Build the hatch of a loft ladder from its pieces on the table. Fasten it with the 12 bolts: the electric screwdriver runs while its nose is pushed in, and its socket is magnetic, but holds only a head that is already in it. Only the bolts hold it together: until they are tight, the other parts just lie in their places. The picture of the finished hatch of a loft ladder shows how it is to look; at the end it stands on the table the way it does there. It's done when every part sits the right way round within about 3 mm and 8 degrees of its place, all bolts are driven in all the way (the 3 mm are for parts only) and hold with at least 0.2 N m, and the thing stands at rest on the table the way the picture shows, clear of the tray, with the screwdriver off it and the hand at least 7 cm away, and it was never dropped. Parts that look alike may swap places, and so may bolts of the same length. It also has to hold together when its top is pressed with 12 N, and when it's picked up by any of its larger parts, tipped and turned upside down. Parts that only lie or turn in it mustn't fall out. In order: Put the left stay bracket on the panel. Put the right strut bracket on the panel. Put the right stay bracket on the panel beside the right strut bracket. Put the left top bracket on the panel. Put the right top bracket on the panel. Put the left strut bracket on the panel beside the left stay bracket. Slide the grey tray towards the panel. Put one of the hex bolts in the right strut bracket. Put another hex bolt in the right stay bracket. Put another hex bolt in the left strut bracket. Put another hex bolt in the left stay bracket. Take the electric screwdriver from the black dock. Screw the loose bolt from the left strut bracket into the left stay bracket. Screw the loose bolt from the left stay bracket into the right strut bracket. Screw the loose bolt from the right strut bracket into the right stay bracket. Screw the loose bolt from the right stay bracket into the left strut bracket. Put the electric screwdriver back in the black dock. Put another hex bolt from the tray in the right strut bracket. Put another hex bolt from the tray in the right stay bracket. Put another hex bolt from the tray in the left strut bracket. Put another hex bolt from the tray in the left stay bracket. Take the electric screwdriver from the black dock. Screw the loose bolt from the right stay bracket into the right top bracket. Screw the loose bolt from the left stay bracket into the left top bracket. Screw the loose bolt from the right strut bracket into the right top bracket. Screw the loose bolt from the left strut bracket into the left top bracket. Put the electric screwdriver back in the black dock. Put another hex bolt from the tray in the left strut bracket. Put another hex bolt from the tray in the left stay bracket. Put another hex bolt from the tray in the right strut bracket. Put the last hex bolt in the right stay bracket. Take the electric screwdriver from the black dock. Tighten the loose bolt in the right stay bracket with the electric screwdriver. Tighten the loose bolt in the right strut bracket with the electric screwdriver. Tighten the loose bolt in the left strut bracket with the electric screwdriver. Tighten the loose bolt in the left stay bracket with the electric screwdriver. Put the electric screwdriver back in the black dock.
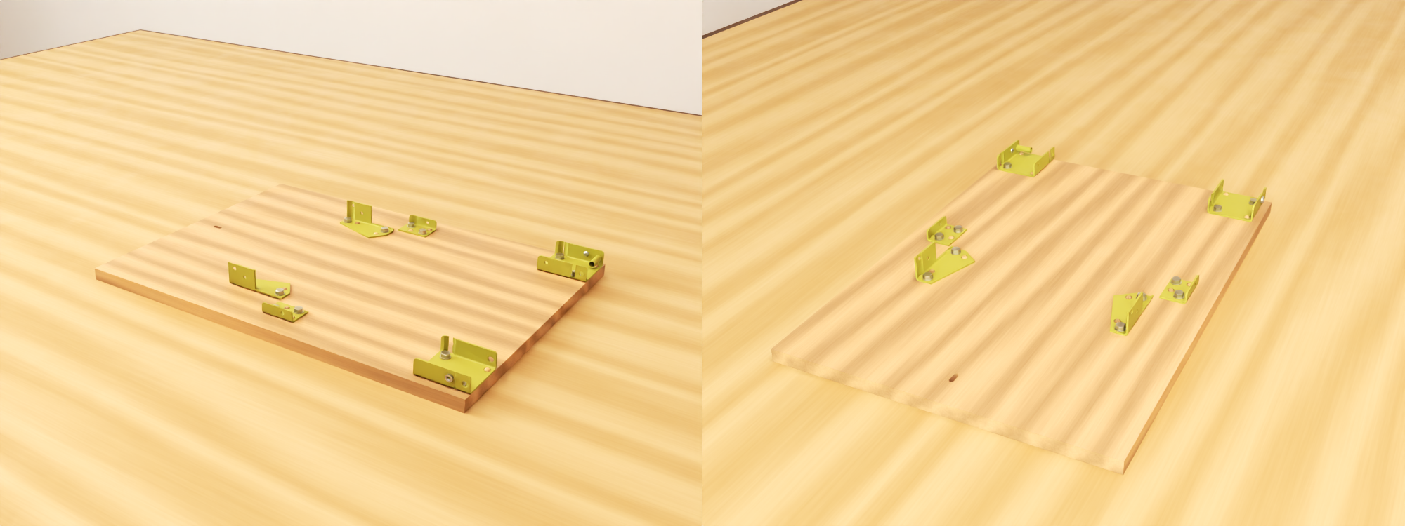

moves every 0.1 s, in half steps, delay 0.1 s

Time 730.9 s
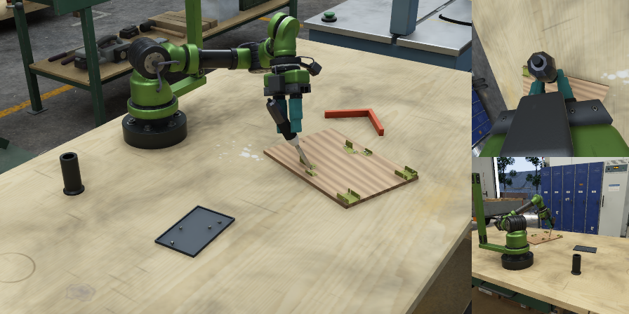C529 R524655559504589455426533559028e512644650

hold
hold
hold
hold
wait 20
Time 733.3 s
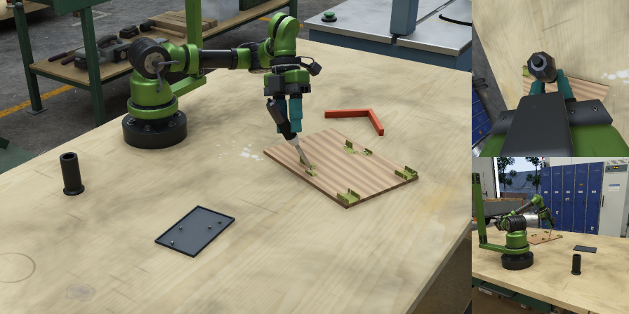C529 R524655559504589455426533559028e512644650

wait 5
R496492496501496501500
R490486488504492507500
R482478475510484512500
R475470463515476517500e518420457
